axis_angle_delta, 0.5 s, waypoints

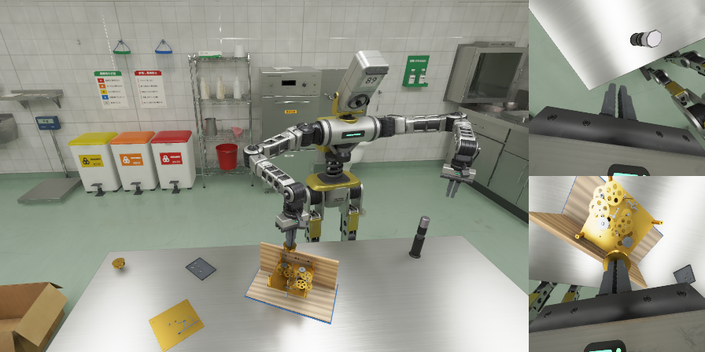R 455 -422 973, 2 -4 -100, 24 -97 4, 4. L 431 298 1055, -1 -1 -100, -77 -64 1, 7. Base. Camera 1222 -718 1650, -87 22 -44, 25 97 0

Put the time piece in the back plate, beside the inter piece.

right position: 0.0 0.0 -4.2; rotation: 0.06 0.10 0.99 0.7; gripper: 0.0
left position: 0.0 0.0 -0.1; rotation: 0.22 0.81 -0.54 0.4; gripper: 0.8
base: 0.0 0.0 0.0
